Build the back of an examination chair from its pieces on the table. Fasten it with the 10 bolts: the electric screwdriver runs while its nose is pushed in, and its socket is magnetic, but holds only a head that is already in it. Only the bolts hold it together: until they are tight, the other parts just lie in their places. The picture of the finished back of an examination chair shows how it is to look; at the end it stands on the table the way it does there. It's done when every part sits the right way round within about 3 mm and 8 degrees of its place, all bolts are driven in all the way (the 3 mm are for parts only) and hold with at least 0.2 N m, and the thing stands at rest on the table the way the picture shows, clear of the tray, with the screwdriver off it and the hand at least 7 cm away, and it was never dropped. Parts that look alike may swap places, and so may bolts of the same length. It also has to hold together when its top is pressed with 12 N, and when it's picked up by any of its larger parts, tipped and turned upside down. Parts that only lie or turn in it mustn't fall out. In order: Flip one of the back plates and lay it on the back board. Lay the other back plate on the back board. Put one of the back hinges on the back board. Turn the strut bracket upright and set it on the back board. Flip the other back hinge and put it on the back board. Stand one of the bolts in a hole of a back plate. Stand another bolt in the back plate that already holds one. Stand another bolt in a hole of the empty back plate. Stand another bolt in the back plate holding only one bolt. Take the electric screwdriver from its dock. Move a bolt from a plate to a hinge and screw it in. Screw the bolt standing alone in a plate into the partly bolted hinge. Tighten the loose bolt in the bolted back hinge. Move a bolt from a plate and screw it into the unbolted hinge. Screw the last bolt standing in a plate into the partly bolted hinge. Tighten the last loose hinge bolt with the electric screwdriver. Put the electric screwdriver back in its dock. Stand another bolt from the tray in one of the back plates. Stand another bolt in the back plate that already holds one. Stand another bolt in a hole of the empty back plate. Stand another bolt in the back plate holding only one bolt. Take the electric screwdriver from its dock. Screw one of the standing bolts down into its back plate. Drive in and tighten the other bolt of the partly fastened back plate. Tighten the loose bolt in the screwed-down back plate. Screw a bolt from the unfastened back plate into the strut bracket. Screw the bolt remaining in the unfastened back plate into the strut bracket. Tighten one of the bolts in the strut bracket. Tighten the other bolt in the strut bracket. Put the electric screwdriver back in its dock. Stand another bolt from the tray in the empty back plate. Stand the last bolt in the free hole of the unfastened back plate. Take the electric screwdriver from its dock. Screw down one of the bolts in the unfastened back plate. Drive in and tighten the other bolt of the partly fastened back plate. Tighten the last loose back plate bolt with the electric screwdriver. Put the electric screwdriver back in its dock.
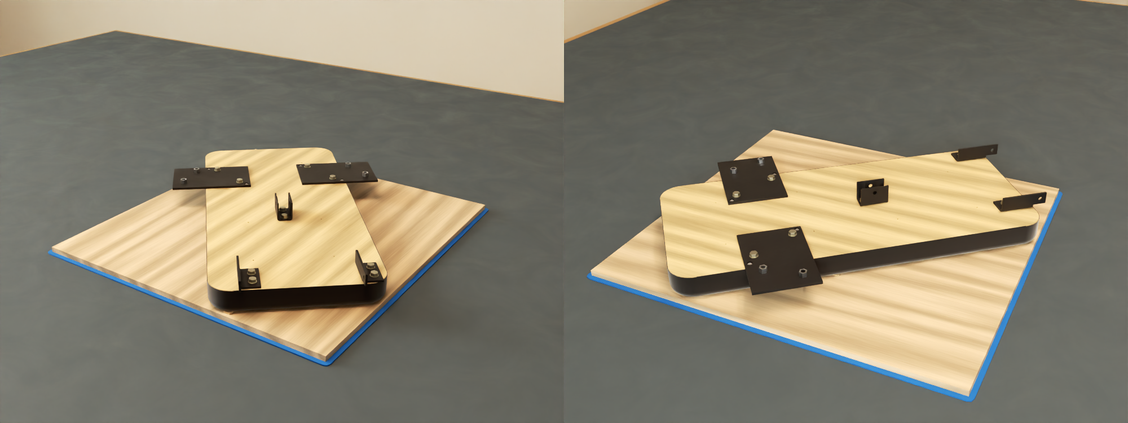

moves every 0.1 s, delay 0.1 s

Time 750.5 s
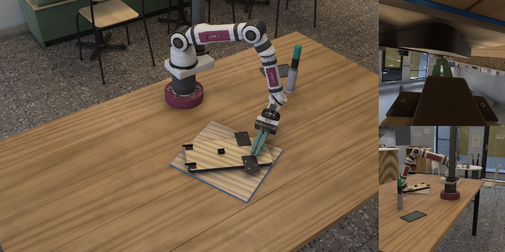C541 R559746501458534416590505457006

hold
hold
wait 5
R500500501
R501498500
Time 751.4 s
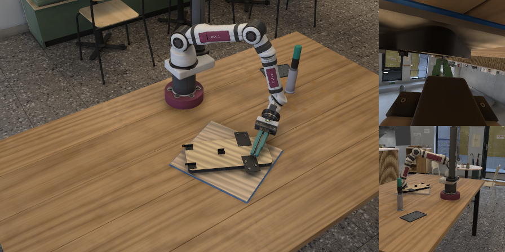C541 R559747501458533415590505457006

R500497500
R499498500
hold
R500501500
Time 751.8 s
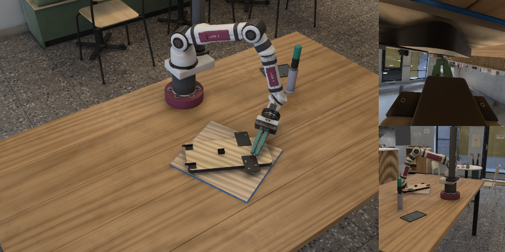C541 R559746501458534416590505457006

R500503500
R500503500
hold
R500501500
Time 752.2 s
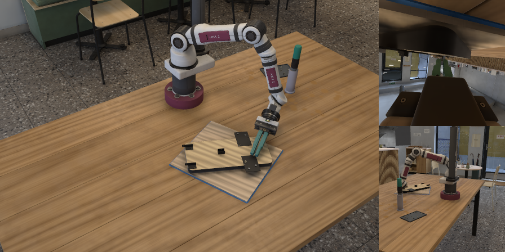C541 R559747501458534416590505457006

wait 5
R500500500
R501498500
R501497500
hold
R499500499
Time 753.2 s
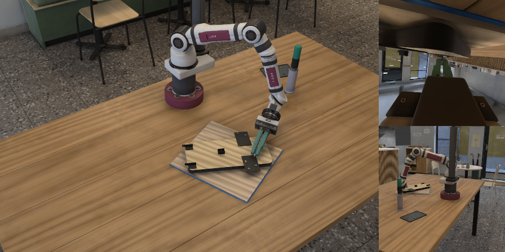C541 R559746501458534416590505457006

R499502499
R500503500
R500503500
hold
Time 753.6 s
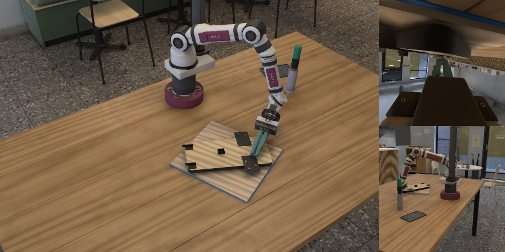C541 R559747501458534416590505457006

hold
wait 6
R500500500
R500498500
hold
